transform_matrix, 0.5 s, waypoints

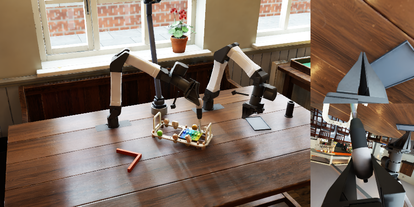R 295 107 171, 72 59 -37, -70 58 -42, 34. L 313 383 53, 5 -21 -98, -35 91 -21, 2. Camera 1708 -642 952, -84 30 -44, 34 94 -1
right matrix: 0.033 -0.695 0.718 0.295 -0.556 0.584 0.591 0.107 -0.831 -0.419 -0.367 0.171; gripper: 0.034
left matrix: -0.936 -0.348 0.054 0.313 -0.352 0.913 -0.208 0.383 0.023 -0.214 -0.977 0.053; gripper: 0.002

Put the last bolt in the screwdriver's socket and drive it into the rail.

right matrix: 0.054 -0.686 0.726 0.284 -0.570 0.576 0.586 0.109 -0.820 -0.445 -0.360 0.174; gripper: 0.024
left matrix: -0.981 0.192 0.033 0.324 0.158 0.884 -0.440 0.309 -0.114 -0.426 -0.897 0.060; gripper: 0.000
